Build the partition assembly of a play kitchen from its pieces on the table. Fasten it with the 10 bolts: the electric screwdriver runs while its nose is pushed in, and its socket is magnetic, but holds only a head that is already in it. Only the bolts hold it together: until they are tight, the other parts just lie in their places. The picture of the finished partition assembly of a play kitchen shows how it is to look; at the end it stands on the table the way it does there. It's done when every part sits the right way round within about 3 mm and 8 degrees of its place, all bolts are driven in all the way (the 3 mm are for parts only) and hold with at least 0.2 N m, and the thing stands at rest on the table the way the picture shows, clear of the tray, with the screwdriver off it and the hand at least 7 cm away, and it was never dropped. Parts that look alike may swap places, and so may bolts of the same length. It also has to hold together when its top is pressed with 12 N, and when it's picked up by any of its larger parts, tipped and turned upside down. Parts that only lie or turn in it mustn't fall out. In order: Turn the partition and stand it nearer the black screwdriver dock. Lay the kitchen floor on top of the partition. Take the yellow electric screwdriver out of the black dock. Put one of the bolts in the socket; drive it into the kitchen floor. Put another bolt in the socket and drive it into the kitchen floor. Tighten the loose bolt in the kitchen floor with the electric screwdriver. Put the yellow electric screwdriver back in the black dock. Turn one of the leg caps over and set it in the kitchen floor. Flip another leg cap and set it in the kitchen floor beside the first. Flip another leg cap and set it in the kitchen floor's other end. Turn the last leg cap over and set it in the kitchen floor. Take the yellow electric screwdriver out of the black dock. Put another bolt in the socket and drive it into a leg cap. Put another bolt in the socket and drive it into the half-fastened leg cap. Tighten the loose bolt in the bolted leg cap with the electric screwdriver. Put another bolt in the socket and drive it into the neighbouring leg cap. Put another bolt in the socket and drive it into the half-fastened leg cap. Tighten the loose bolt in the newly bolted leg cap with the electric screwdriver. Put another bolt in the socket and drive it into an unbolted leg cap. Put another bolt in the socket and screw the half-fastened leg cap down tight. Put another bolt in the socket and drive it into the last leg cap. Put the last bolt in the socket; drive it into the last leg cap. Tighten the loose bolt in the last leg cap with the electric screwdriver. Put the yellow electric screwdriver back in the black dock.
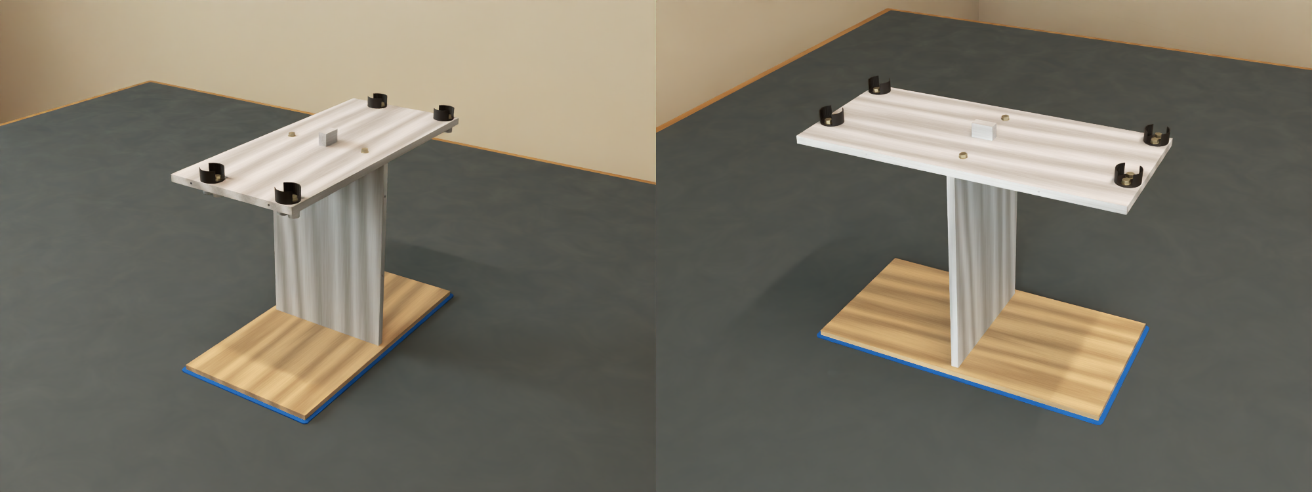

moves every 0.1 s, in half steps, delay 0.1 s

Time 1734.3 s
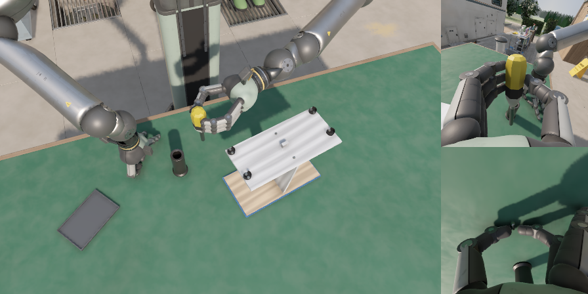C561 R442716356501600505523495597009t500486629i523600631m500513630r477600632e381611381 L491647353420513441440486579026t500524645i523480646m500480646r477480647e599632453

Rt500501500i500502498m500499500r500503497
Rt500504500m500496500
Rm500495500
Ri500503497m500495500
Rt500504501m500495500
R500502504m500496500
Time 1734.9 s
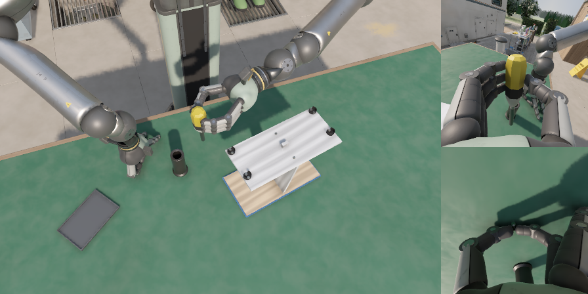C561 R442716356501600505523495597001t500489628i523599632m500508630r477599632e381611381 L491647353420513441440486579026t500524645i523480646m500480646r477480647e599632453

Rt500503501
Rt500499500m500499499
R500504504500500500500t500500499i500503498m500496498r500503498
Rt500501499i500500499m500495497r500500499
Rt500502499i500498502r500498502
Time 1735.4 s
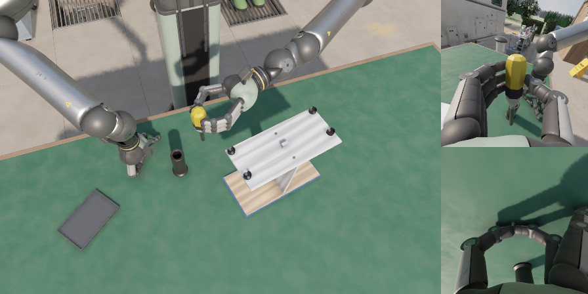C561 R442716356501600505523495597000t500491628i523599632m500506630r477599632e381611381 L491647353420513441440486579026t500524645i523480646m500480646r477480647e599632453

Rt500503499i500494505m500495497r500494505
Ri500494505m500494497r500494505
Rt500504498i500493505m500493496r500493505
Ri500494504r500494504
Ri500495503r500495503e502514510
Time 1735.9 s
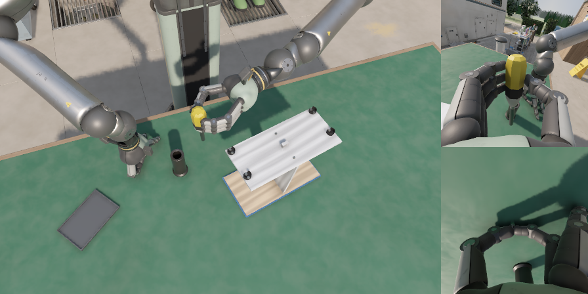C561 R442716356501600505523495597000t500491628i523594636m500505630r477595636e381611381 L491647353420513441440486579026t500524645i523480646m500480646r477480647e599632453

hold
Ri500497502r500497502
hold
R498500499
R498498499
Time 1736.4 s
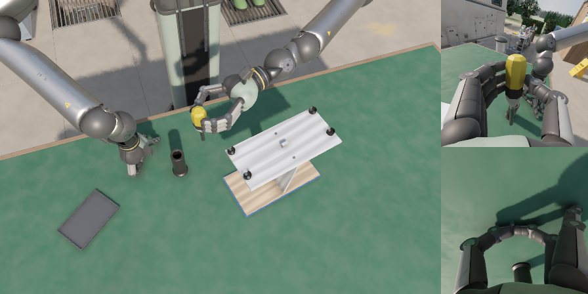C561 R442716356502600507523493597000t500491628i523591638m500505630r477591638e382613382 L491647353420513441440486579026t500524645i523480646m500480646r477480647e599632453

R499496497
R499492497
R499486497
R498476499
R499466502
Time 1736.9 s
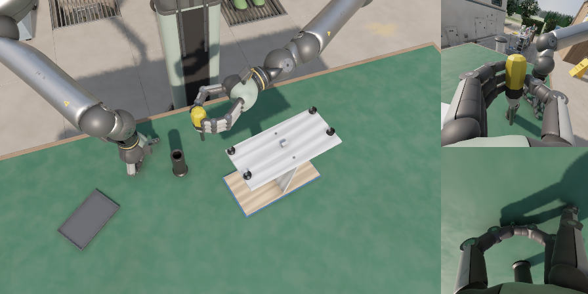C561 R441714356501600506523494597000t500491628i523586642m500505630r477586642e380611382 L491647353420513441440486579026t500524645i523480646m500480646r477480647e599632453

R501470503
hold
R501496503
hold
hold
hold
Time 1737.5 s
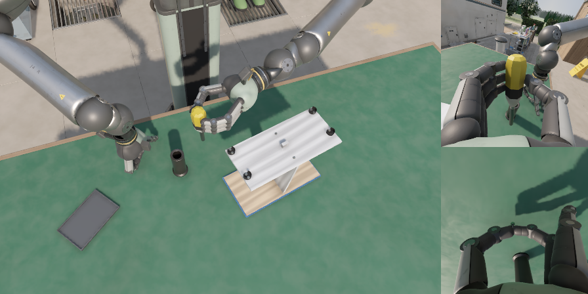C561 R441709356501600505523495597000t500491628i523585642m500505630r477585642e379610382 L491647353420513441440486579026t500524645i523480646m500480646r477480647e599632453

hold
hold
hold
hold
hold
hold
hold
hold
hold
hold
hold
hold
hold
hold
hold
hold
hold
Rm500494497
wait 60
Rm500495497
hold
hold
hold
hold
hold
hold
hold
hold
hold
hold
hold
hold
hold
hold
Rt500505497
hold
R501498503501502498500 L497498501
R500494504503508497500t500504497 L489498500
R498492505509518495500 L476496494
R496488509513528490500 L461496489
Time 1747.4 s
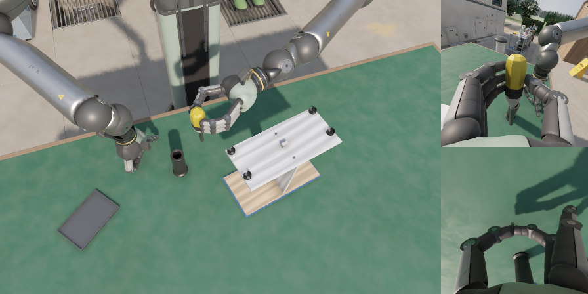C561 R442709356503600507528492596000t500491628i523586642m500505630r477586642e379609382 L490647352420513441440486579026t500524645i523480646m500480646r477480647e597633452

R495486511519538486500 L448498484e466514463
R496482514524548484500 L438498482
R496478514529552484500 L434498480
R496478514530554482500 L440500483502500501500
R496478514531554485500 L454502486
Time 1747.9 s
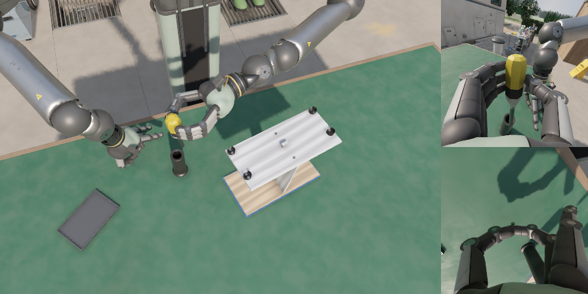C561 R441705359523595523561468572000t500491628i523586642m500505630r477586642e372606386 L474648347420513441440486579026t500524645i523480646m500480646r477480647e585637442

R498476514532552486500 L471504492
R498476514533552484500 L484504497
R497476512535550485500 L496504500
R498478510535550485500 L498500504
R500480509537550486500
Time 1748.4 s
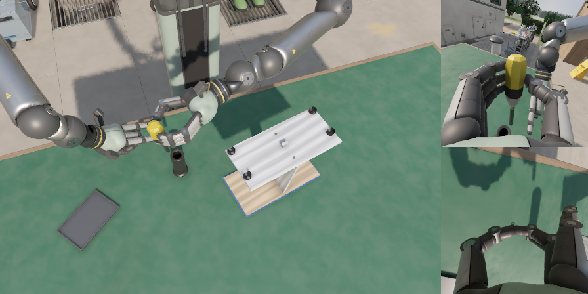C561 R440698362550580533579442521000t500491628i523586642m500505630r477586642e367604392 L468649344420514441440485579026t500524645i523480646m500480646r477480647e580639440

R503480508539546486500
R509482504540546485500
R513486501541546485500
R516490498542544483500
R519492497543544482500
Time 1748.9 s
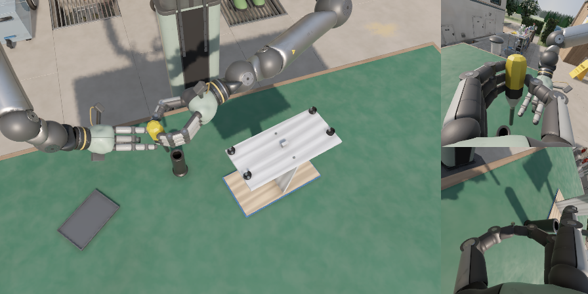C561 R442694363572561532569435468000t500491628i523586642m500505630r477586642e365605396 L467649344420514442440485579026t500524645i523480646m500480646r477480647e580639440

R522494494543542482500
R526496492544540480500
R530498487545540478500
R530500487545538478500
R530502487544536475500
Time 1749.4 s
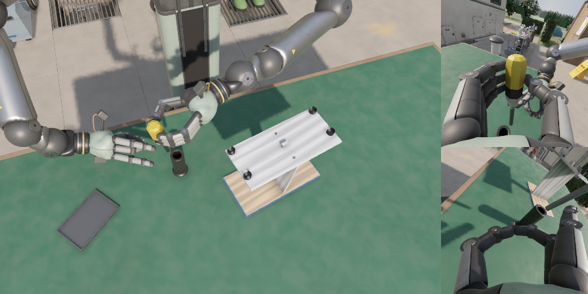C561 R448693360592534520536450421000t500491628i523586642m500505630r477586642e368615402 L467649344420514442440485579026t500524645i523480646m500480646r477480647e580639440

R532504486544536474500
R532504486544536474500 Lt500475489
R532504486540532474500
R534504487535526476500
R535502489528520482500
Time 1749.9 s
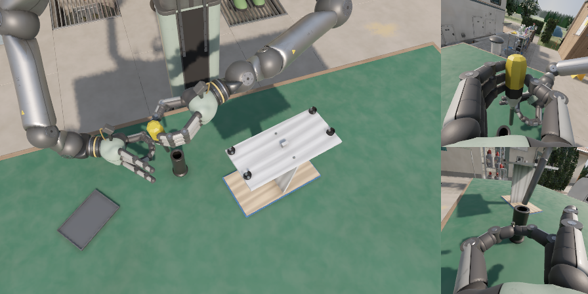C561 R458694354600505494495488401000t500491628i523587642m500505630r477587642e380633412 L467649344420514441440485579026t500524644i523479646m500480646r477480647e580639440

R532500492518514488500
R526500496510508493500
R520498500
R513498499t500505497m500495498
hold
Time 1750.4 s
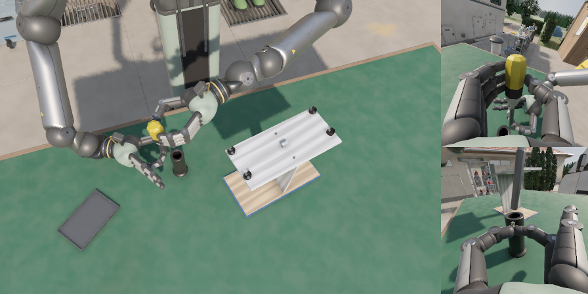C561 R464694352599497486486501401000t500491628i523587642m500505630r477587642e385637415 L467649344420514442440485579026t500523644i523479646m500480646r477480647e580639440

R503498503
hold
Lt500476490
hold
hold
hold
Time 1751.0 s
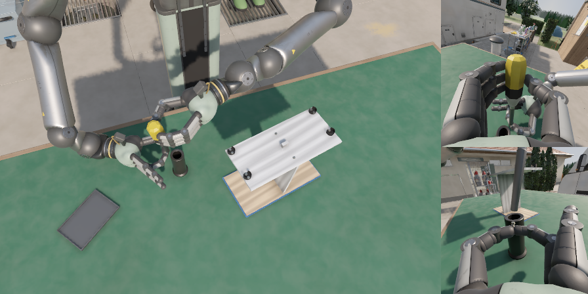C561 R465694352599498486486501401000t500491628i523587641m500505630r477587641e385638415 L467649344420514441440485579026t500523644i523479646m500480646r477480647e580639440

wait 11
R504498502
R508496501
R513496501
R510496502
R508498501
hold
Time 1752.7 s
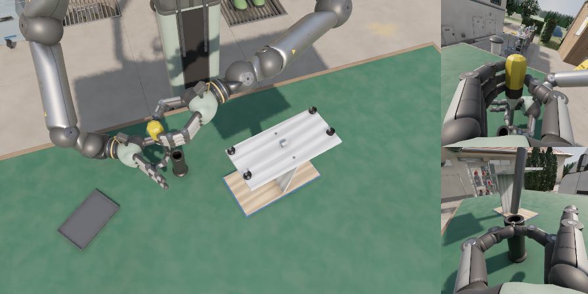C561 R467694352599498486486501401000t500491628i523587641m500505630r477587641e386638416 L467649344420514441440485579026t500523644i523479646m500480646r477480647e580639440

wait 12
Lr500516494
hold
hold
hold
hold
hold
hold
Rt500505496
hold
hold
hold
hold
hold
Rm500496498
hold
hold
hold
hold
hold
hold
L503500503
L505510504e501498498
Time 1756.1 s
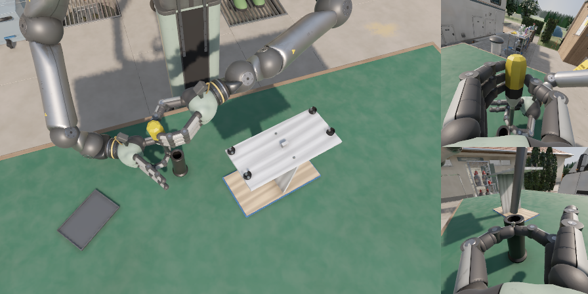C561 R467694352599498486486501401000t500491628i523587641m500505630r477587641e386638415 L467649344420514441440485579026t500523644i523479646m500480646r477480647e580639440

R505498502 L505520504
L504518502
R505496502m500495499 L501512503
L501506503
L503502503
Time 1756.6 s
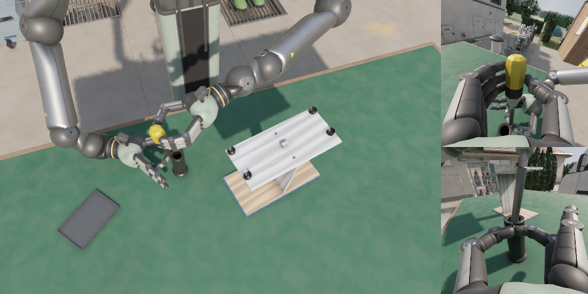C561 R467694352599498486486501401000t500491628i523587641m500505630r477587641e386638416 L468654345420514442440485579026t500523644i523479646m500480646r477480647e580639441

L504500506
Rt500504497m500496500 L503500508
Rt500503497i500503498m500498500r500503498 L503500508
Rt500502498i500505497r500505497 L503500508
Ri500506496r500506496 L503500508
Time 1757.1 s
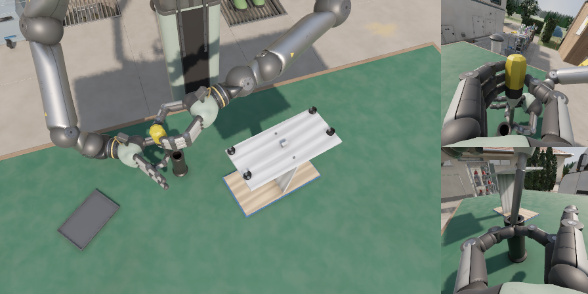C561 R467694352599498486486501401000t500491628i523587641m500505630r477587641e386638416 L468654345420513441440485579026t500523644i523479646m500480646r477480647e580639441

L502500510498500499500
Rt500503498i500504497r500504497 L504500521488500501500
L505502533477500503500
L508504536472500503500
Rt500504497i500500499m500497499r500500499 L510504533477500503500
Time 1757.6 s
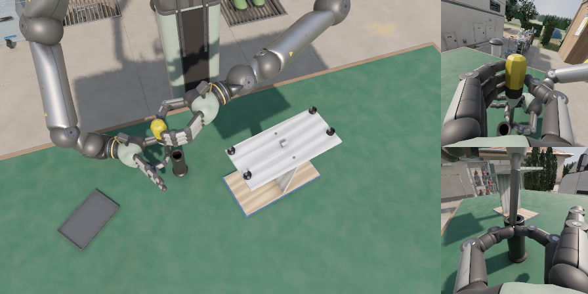C561 R467694352599498486486501401000t500491628i523593637m500505630r477593637e386638416 L468654349420507440440492580026t500523644i523479646m500480646r477480647e581641446

Ri500499500m500496499r500499500 L510508517486500503500
Rt500505497i500499501m500495499r500499501 L508512506
Ri500500499r500500499
Ri500501499r500501499 L504508502i500513496
hold
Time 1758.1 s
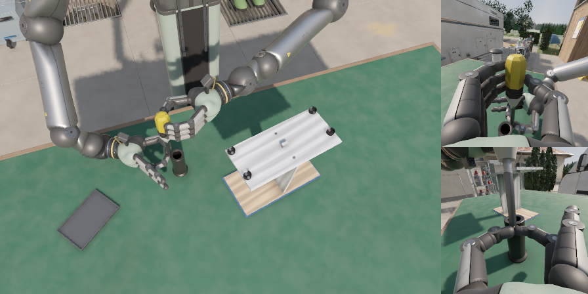C561 R467694352599498486486501401000t500491628i523588641m500505630r477588640e386638415 L470655353420498440440500580026t500523644i523479646m500480646r477480647e581642450

Rr500502499
Ri500503498 L502502501
L499498502e503496493
L501498503
hold
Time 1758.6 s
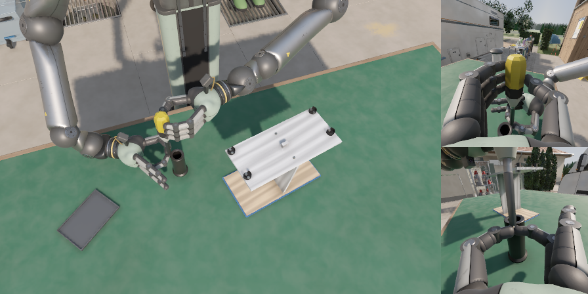C561 R467694352599498486486501401000t500491628i523585643m500505630r477588641e386638416 L469654353420498440440500580026t500523644i523479646m500480646r477480647e581642449

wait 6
Rt500504497m500497500
hold
Rt500503498i500504497m500498500r500501499
Ri500505496r500502498
Rt500502498i500506496r500503498
Ri500507495r500505497
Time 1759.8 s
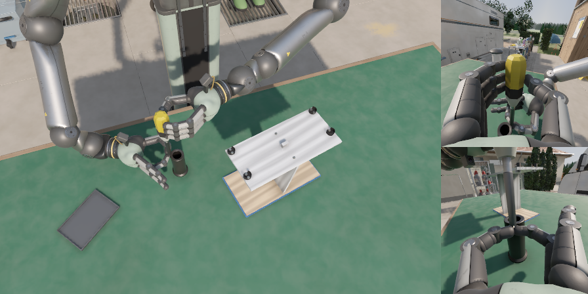C561 R467694352599498486486501401000t500491628i523585642m500505630r477587641e386638416 L469654353420498440440500580026t500523644i523479646m500480646r477480647e581642449

Rt500502499i500507495r500506496
Ri500506496m500499501
Ri500506496r500503497
Ri500506496
Rr500502498 L502500501
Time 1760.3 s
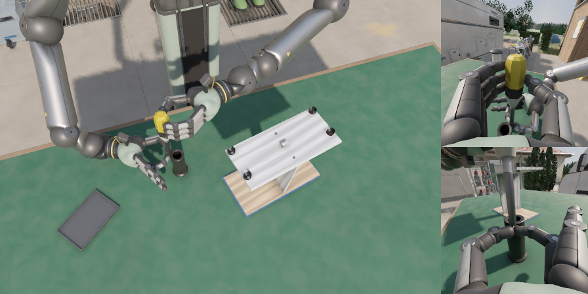C561 R467694352599498486486501401000t500491628i523592638m500505630r477591639e386638416 L469654353420498440440500580026t500523644i523479646m500480646r477480647e581642449

L502498501
Ri500501499 L501494503
L501486503
Rr500505496 L501478503
L501470503
